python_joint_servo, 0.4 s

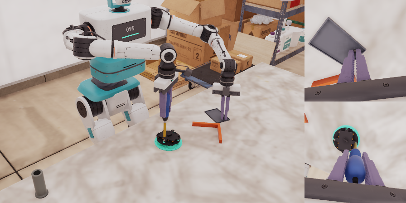R joints 105 25 -105 82 -75 84 34, 522 -124 187, -1 0 -100, 34 -94 -1, 35. L joints 70 45 -83 81 79 -68 -21, 563 250 18, 17 -16 -97, 83 56 6, 6. Torso joints 336. Base. Camera 1320 -933 911, -63 58 -51, 67 74 1
right.servo_j([1.839, 0.440, -1.832, 1.426, -1.306, 1.463, 0.591])
right.gripper.move(0.035)
left.servo_j([1.216, 0.790, -1.442, 1.413, 1.377, -1.183, -0.365])
left.gripper.move(0.006)
torso.move(0.336)
base.move(0.000, 0.000, 0.000)

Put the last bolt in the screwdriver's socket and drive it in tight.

right.servo_j([1.840, 0.441, -1.831, 1.427, -1.305, 1.464, 0.592])
right.gripper.move(0.025)
left.servo_j([1.222, 0.795, -1.439, 1.423, 1.378, -1.191, -0.360])
left.gripper.move(0.005)
